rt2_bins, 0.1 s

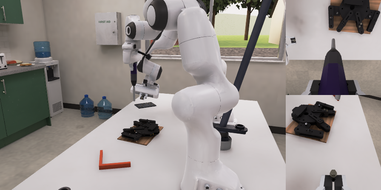R 519 -292 124, 0 87 -49, 98 9 17, 3. L 507 -113 356, 1 0 -100, 0 100 0, 34. Camera 18 1080 545, 33 -91 -26, -94 -34 -1

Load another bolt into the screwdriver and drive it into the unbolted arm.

0 126 138 128 141 134 125 255 128 125 128 128 128 128 179
